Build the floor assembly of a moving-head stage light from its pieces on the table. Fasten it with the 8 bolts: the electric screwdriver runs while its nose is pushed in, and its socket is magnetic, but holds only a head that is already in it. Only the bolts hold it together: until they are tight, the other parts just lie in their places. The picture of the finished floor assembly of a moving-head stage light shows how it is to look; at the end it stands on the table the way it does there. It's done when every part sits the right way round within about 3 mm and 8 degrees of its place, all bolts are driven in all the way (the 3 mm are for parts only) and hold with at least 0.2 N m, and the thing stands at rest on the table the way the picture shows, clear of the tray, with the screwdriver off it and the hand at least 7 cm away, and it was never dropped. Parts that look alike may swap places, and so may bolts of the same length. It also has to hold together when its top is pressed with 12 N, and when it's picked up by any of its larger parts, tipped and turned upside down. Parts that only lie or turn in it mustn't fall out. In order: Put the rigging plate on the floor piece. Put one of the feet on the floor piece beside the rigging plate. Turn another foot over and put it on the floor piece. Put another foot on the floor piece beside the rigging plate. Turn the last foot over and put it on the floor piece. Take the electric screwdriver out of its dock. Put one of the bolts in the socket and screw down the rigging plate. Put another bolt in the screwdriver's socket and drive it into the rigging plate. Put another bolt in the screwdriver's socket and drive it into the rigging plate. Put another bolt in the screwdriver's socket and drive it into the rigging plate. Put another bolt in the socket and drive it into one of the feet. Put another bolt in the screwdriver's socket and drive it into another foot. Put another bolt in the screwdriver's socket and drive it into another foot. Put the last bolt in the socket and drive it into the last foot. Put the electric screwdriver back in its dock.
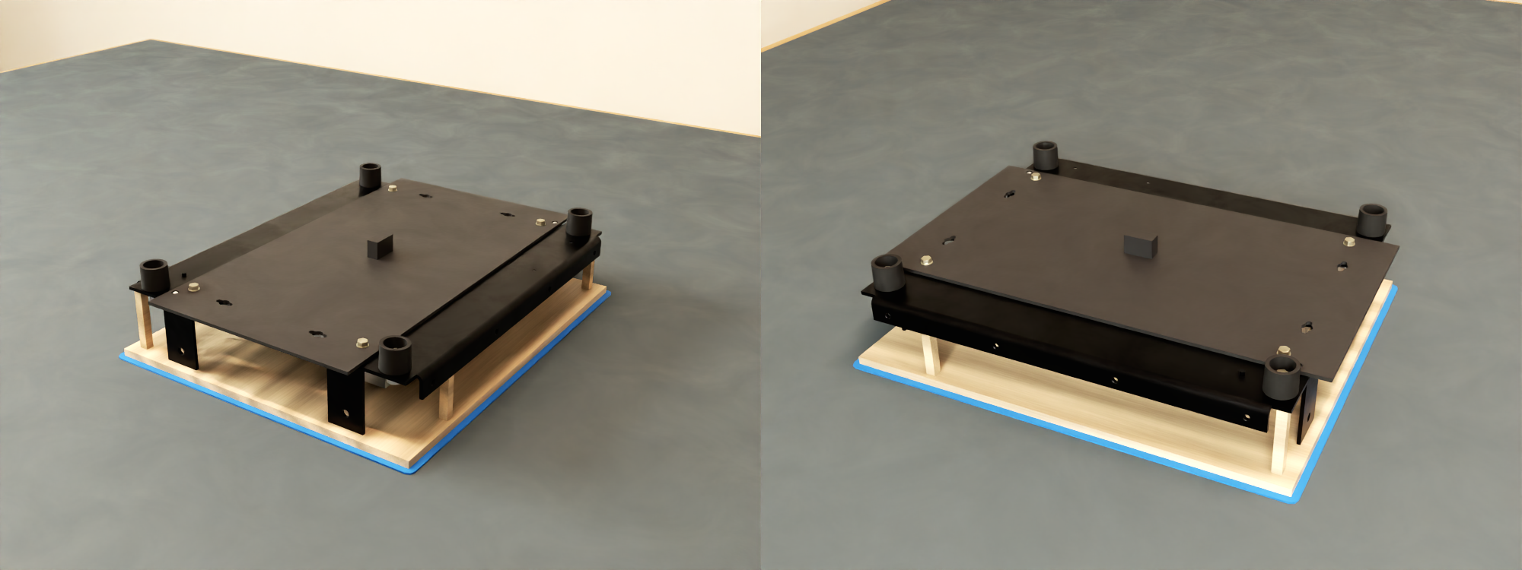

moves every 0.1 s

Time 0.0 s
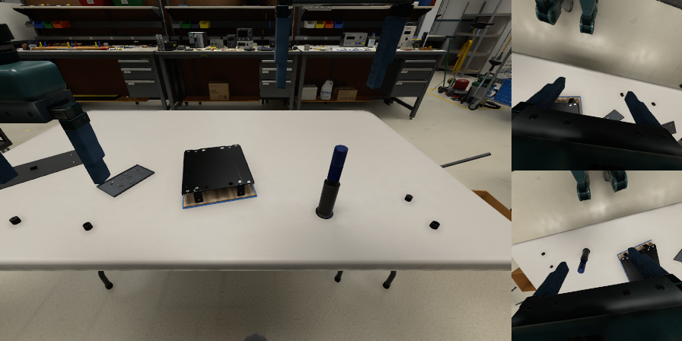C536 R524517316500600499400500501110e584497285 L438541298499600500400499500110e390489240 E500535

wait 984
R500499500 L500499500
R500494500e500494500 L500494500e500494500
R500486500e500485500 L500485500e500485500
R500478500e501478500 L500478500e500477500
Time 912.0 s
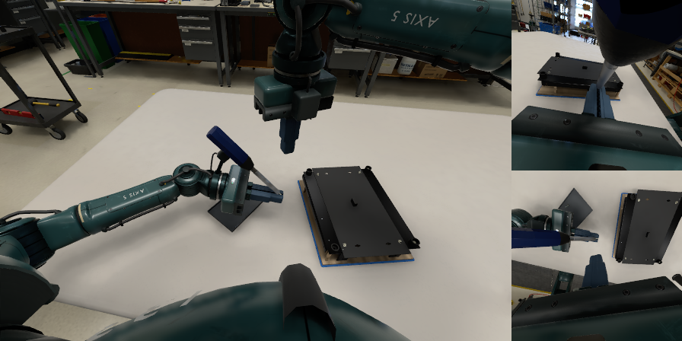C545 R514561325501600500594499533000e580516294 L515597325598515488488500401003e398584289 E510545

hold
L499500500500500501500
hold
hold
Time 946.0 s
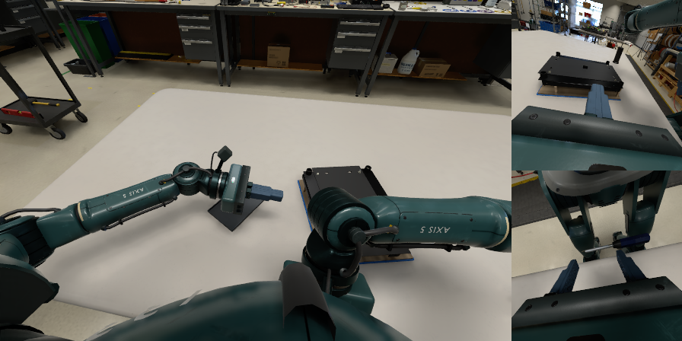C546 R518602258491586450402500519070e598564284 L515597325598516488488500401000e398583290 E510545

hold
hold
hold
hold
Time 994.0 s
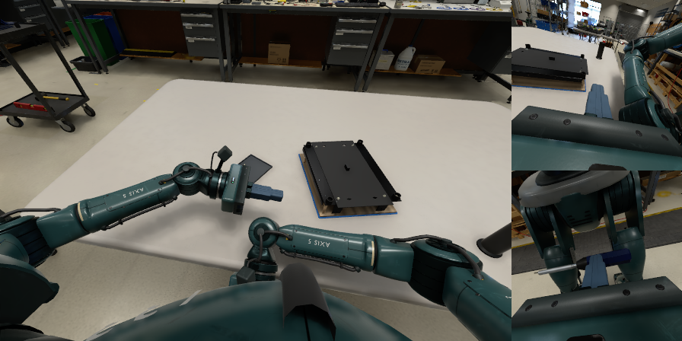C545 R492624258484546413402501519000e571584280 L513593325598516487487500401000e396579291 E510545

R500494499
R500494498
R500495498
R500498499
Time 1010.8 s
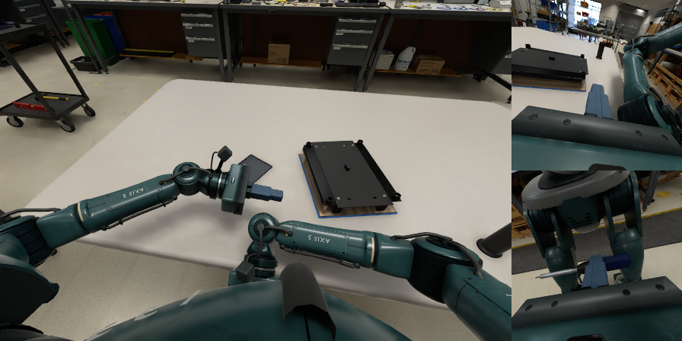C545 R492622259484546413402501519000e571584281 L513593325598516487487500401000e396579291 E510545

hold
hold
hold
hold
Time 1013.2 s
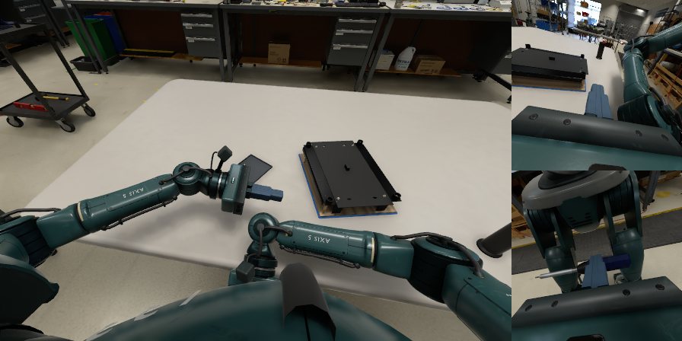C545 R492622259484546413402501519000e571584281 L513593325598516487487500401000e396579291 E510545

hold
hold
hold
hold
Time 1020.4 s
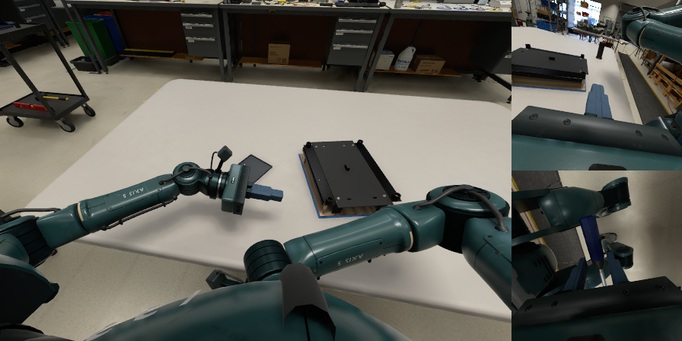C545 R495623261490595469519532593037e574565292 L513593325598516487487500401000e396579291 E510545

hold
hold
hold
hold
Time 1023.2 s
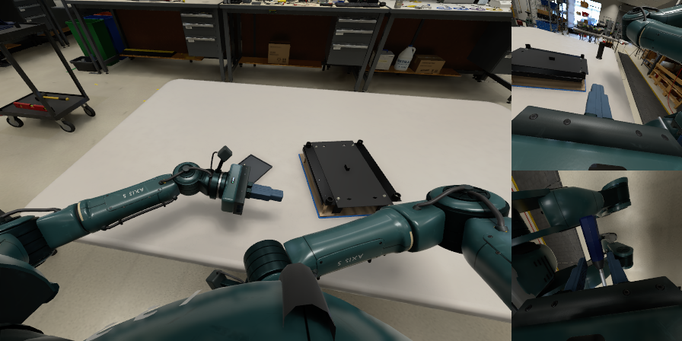C545 R495623261490595469519532593037e574565292 L513593325598516487487500401000e396579291 E510545

hold
hold
hold
hold
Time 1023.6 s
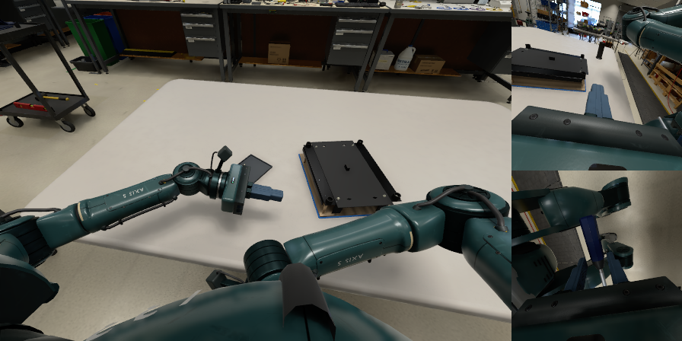C545 R495623261490595469519532593037e574565292 L513593325598516487487500401000e396579291 E510545

hold
hold
hold
hold
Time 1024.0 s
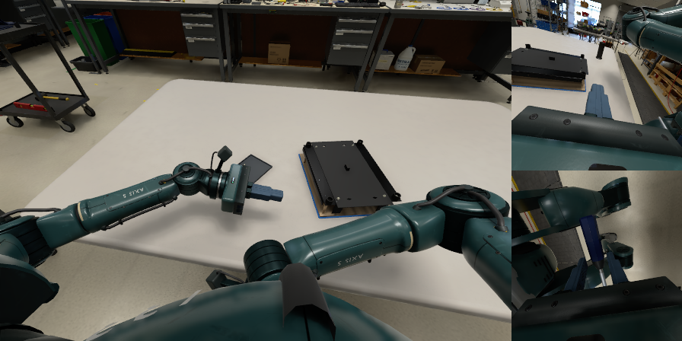C545 R495623261490595469519532593037e574565292 L513593325598516487487500401000e396579291 E510545

hold
hold
hold
hold
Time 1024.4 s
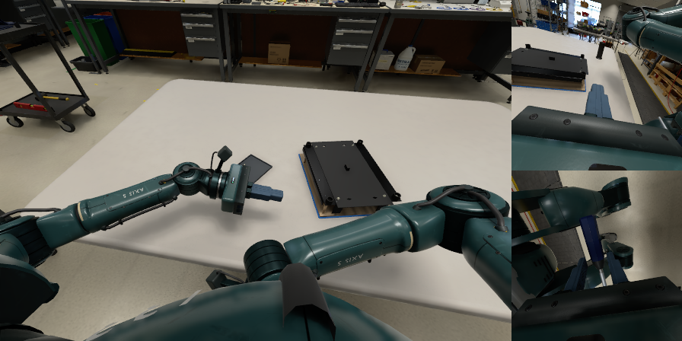C545 R495623261490595469519532593037e574565292 L513593325598516487487500401000e396579291 E510545

hold
hold
hold
hold
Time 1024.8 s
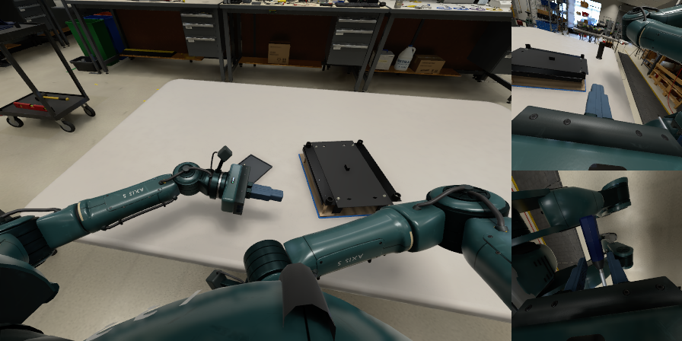C545 R495623261490595469519532593037e574565292 L513593325598516487487500401000e396579291 E510545

R500501500
R499504498
R497508497
R497509496
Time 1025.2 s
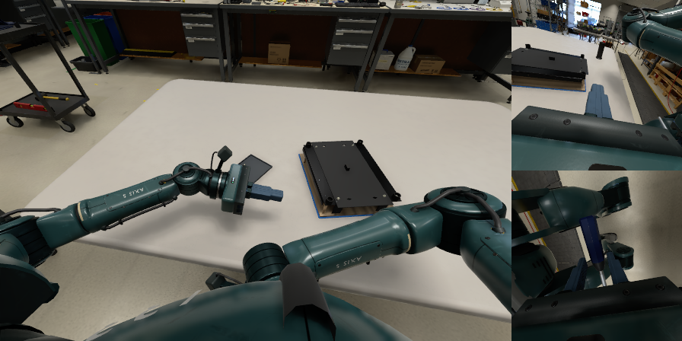C545 R495625260490595469519532593037e573566292 L513593325598516487487500401000e396579291 E510545

R497508497
R498507498
R499506498
R499505498
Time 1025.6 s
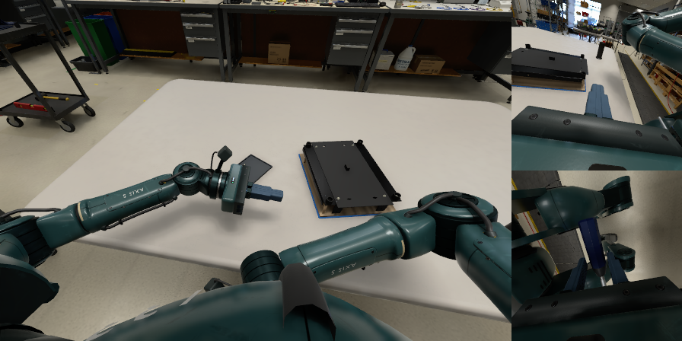C545 R494628259490595469519532593037e572568291 L513593325598516487487500401000e396579291 E510545

R499505498
R500505498
R500505498
R500504499
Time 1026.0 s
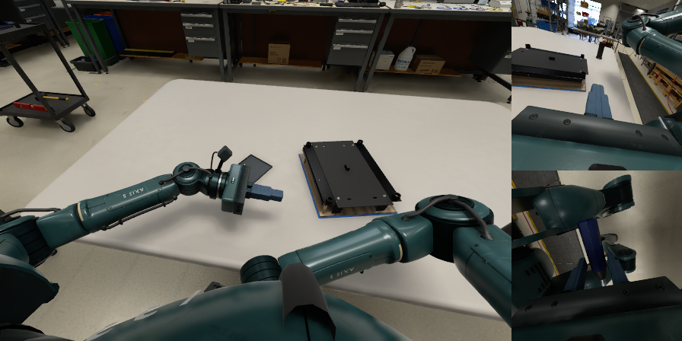C545 R494630258490595469519532593037e572569291 L513593325598516487487500401000e396579291 E510545

R499504499
hold
hold
hold
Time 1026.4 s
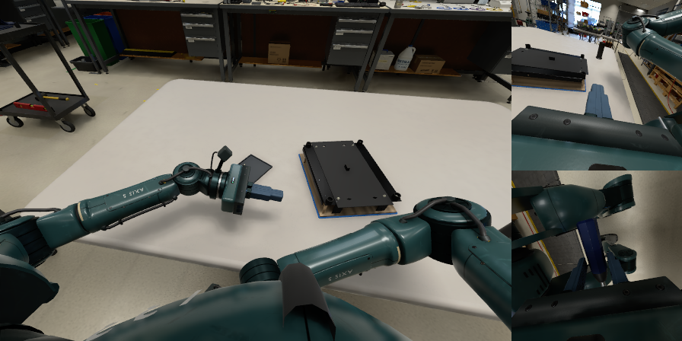C545 R493631258490595469519532593037e572570291 L513593325598516487487500401000e396579291 E510545

hold
hold
hold
R500500500500500500463
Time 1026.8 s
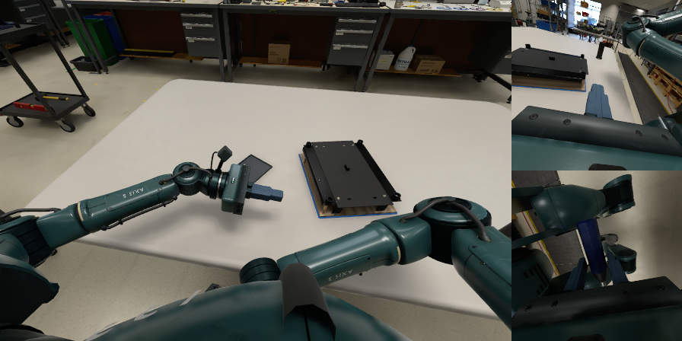C545 R493631258490595469519532593037e572570291 L513593325598516487487500401000e396579291 E510545

hold
hold
hold
hold
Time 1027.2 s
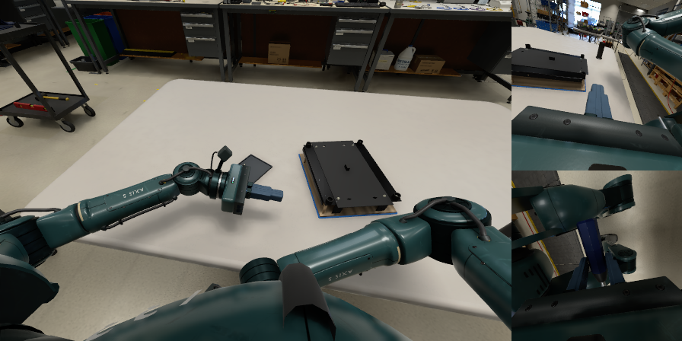C545 R493631258490595469519532593031e572570291 L513593325598516487487500401000e396579291 E510545

hold
hold
hold
hold
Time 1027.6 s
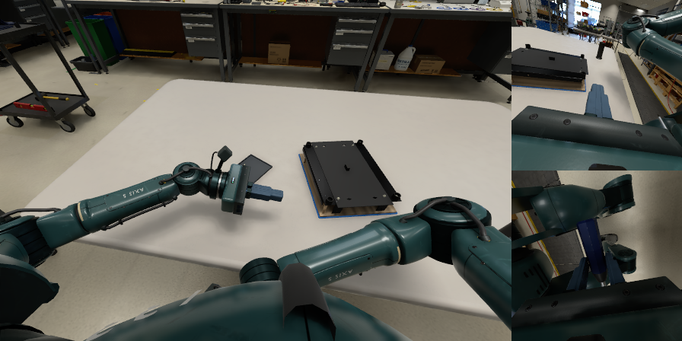C545 R493631258490595469519532593031e572570291 L513593325598516487487500401000e396579291 E510545

hold
hold
hold
R500499500
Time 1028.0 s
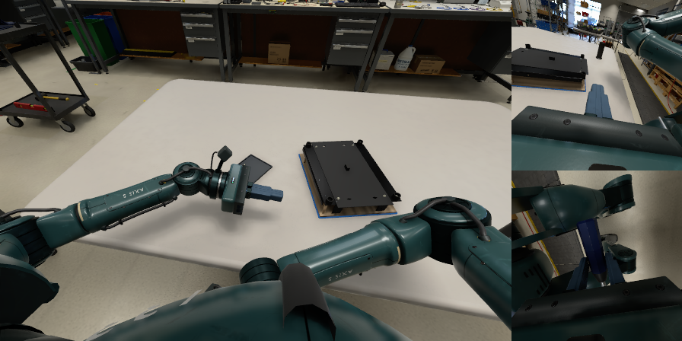C545 R493631258490595469519532593031e572570291 L513593325598516487487500401000e396579291 E510545

R501498500
hold
R500497501
R500497501
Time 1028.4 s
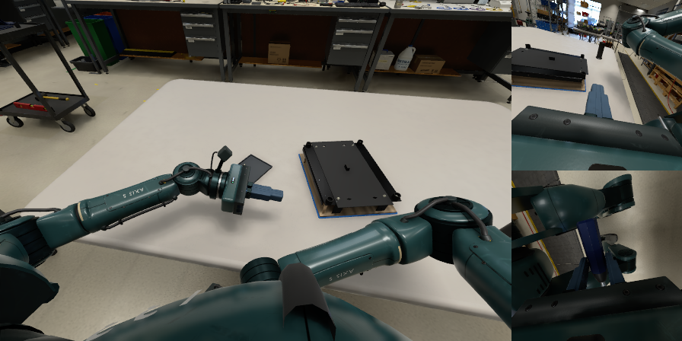C545 R494631258490595470519532593031e572569291 L513593325598516487487500401000e396579291 E510545

R500496501
hold
R500499500
hold
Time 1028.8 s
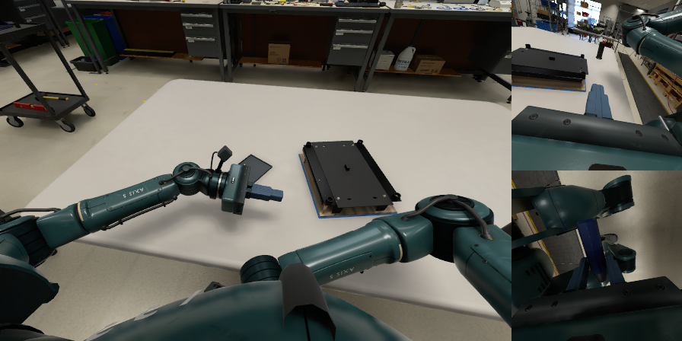C545 R494630258490595470519532593031e572569291 L513593325598516487487500401000e396579291 E510545

hold
hold
hold
hold
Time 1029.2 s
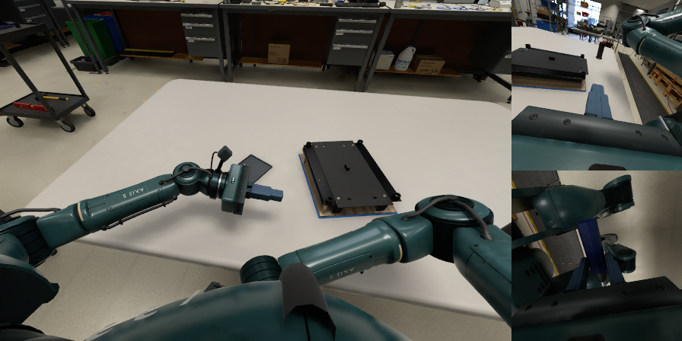C545 R494630258490595469519532593031e572569291 L513593325598516487487500401000e396579291 E510545

hold
hold
hold
hold
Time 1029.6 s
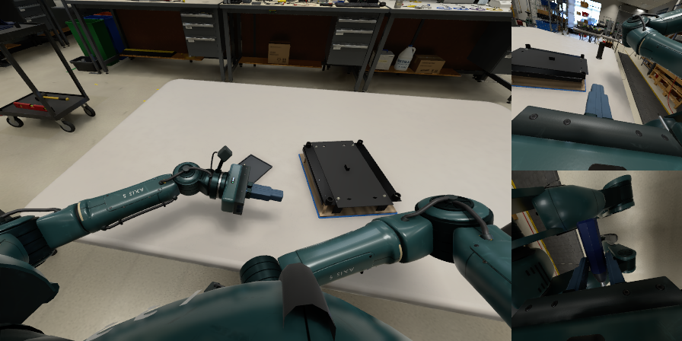C545 R494630258490595469519532593031e572569291 L513593325598516487487500401000e396579291 E510545

hold
hold
hold
hold
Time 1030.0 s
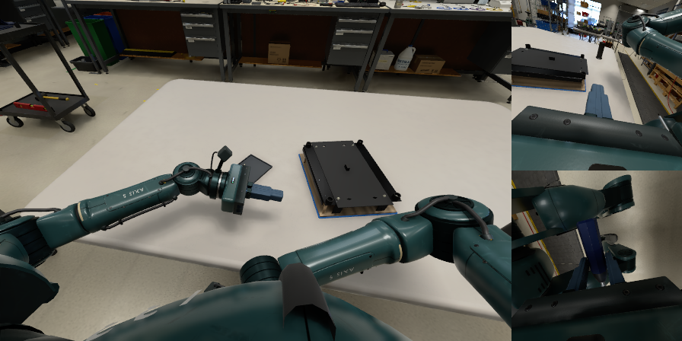C545 R494630258490595469519532593031e572569291 L513593325598516487487500401000e396579291 E510545

hold
hold
hold
hold
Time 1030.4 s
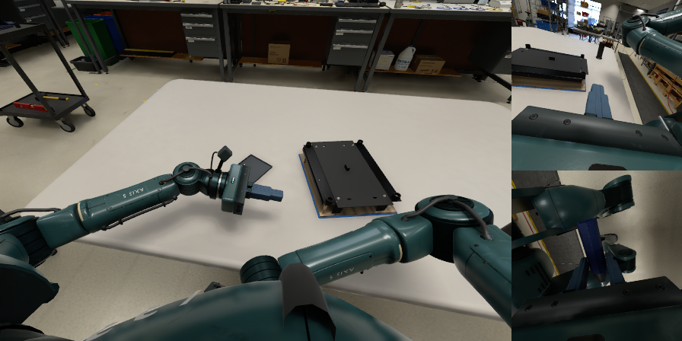C545 R494630258490595469519532593031e572569291 L513593325598516487487500401000e396579291 E510545

hold
hold
hold
hold
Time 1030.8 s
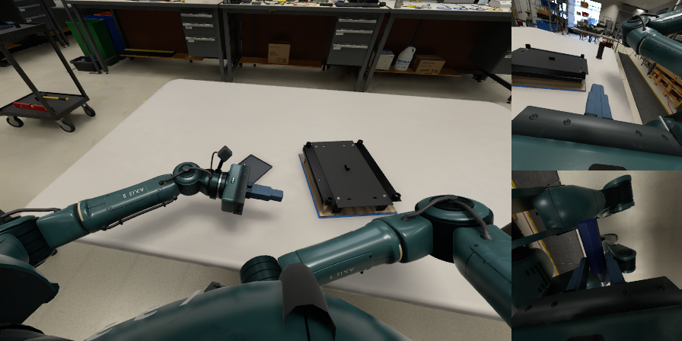C545 R494630258490595469519532593031e572569291 L513593325598516487487500401000e396579291 E510545

hold
hold
hold
hold
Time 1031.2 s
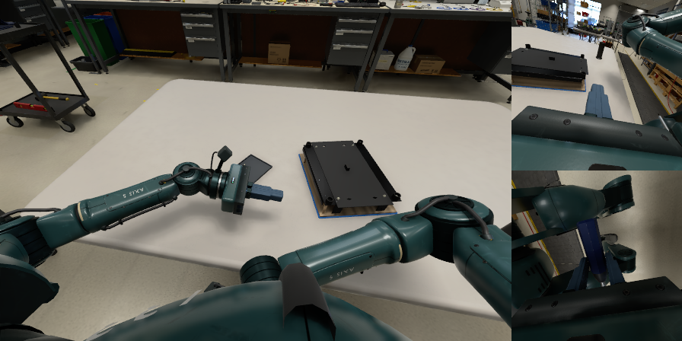C545 R494630258490595469519532593031e572569291 L513593325598516487487500401000e396579291 E510545

hold
hold
hold
hold
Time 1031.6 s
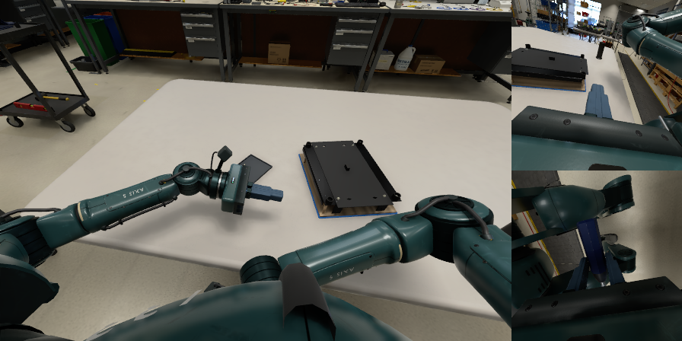C545 R494630258490595469519532593031e572569291 L513593325598516487487500401000e396579291 E510545

hold
hold
hold
hold
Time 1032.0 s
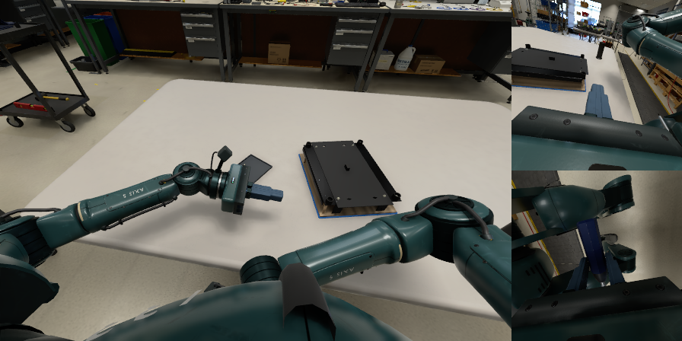C545 R494630258490595469519532593031e572569291 L513593325598516487487500401000e396579291 E510545

hold
hold
hold
hold
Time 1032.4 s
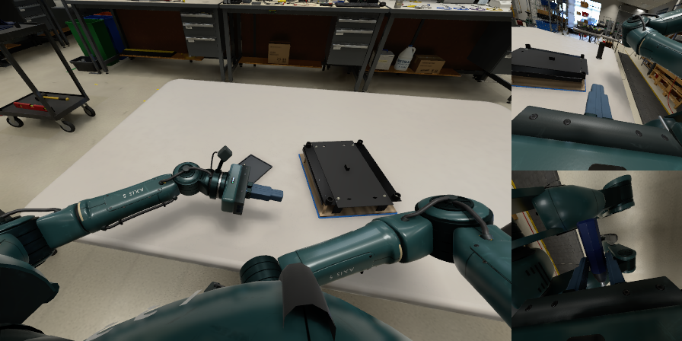C545 R494630258490595469519532593031e572569291 L513593325598516487487500401000e396579291 E510545

hold
hold
hold
hold
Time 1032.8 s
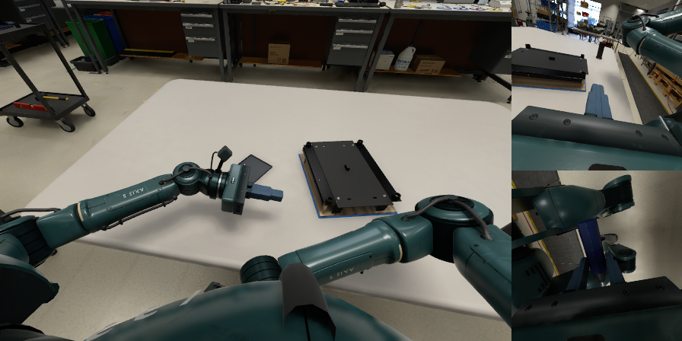C545 R494630258490595469519532593031e572569291 L513593325598516487487500401000e396579291 E510545

hold
hold
hold
hold
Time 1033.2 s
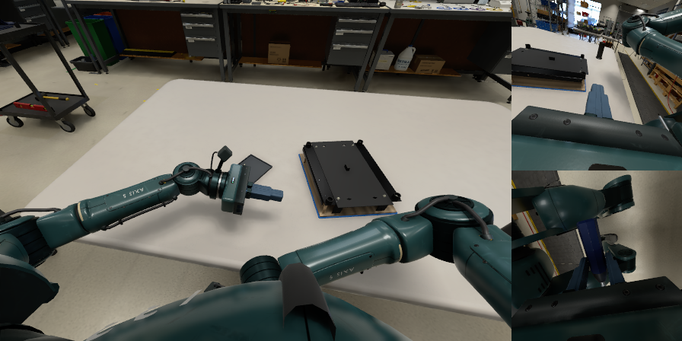C545 R494630258490595469519532593031e572569291 L513593325598516487487500401000e396579291 E510545

hold
hold
hold
hold
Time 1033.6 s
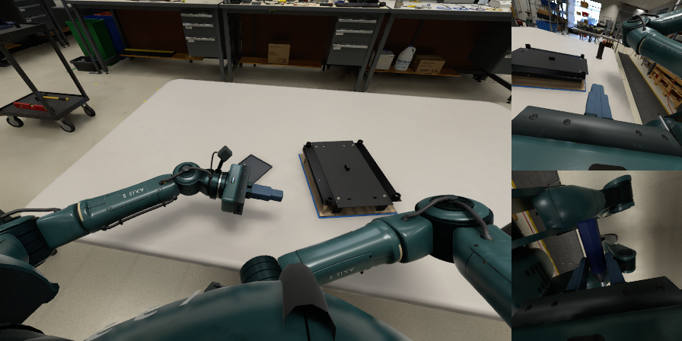C545 R494630258490595469519532593031e572569291 L513593325598516487487500401000e396579291 E510545

hold
hold
hold
hold
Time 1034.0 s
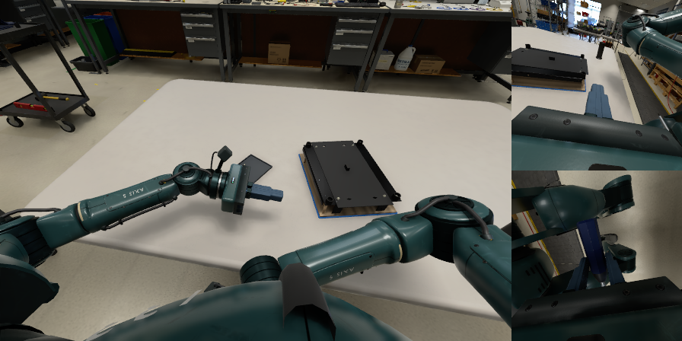C545 R494630258490595469519532593031e572569291 L513593325598516487487500401000e396579291 E510545

hold
hold
hold
hold
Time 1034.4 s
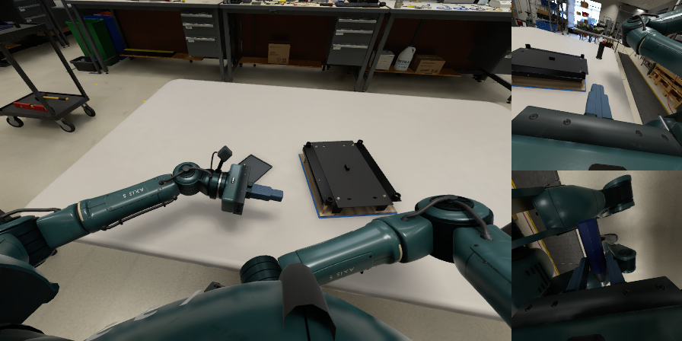C545 R494630258490595469519532593031e572569291 L513593325598516487487500401000e396579291 E510545

hold
hold
hold
hold
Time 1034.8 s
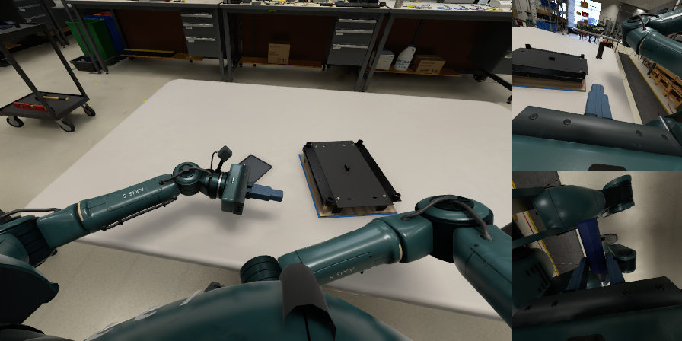C545 R494630258490595469519532593031e572569291 L513593325598516487487500401000e396579291 E510545

hold
hold
hold
L499500500
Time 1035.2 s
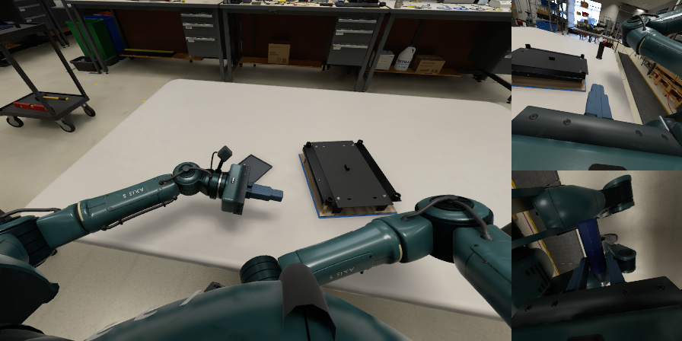C545 R494630258490595469519532593031e572569291 L513593325598516487487500401000e396579291 E510545

L495499501
L491499501
L488499501
L487500502501500501514
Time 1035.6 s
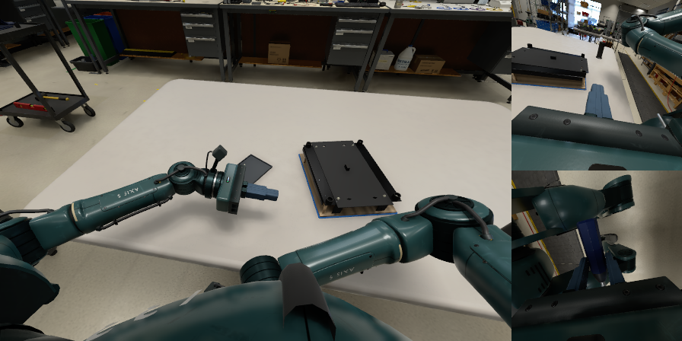C545 R494630258490595469519532593031e572569291 L509593326598516487487500401000e394578289 E510545

L488503503504500505512
L490507504506500509500
L491508506508500512500
L491510508509500514500
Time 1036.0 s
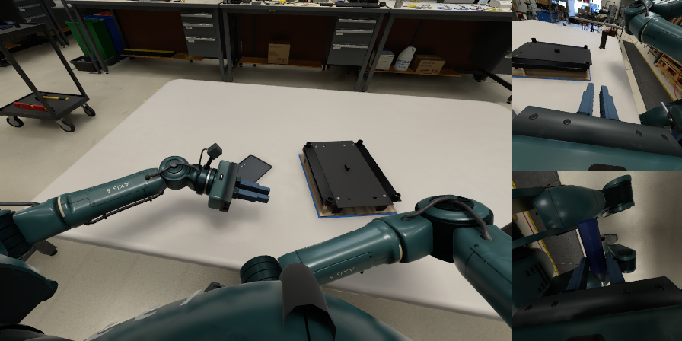C545 R494630258490595469519532593031e572569291 L505595328595529489487507401012e391573290 E510545

L492510508509500515500
L492509508509500515500
L491508509509501515500
L489508509509502515500
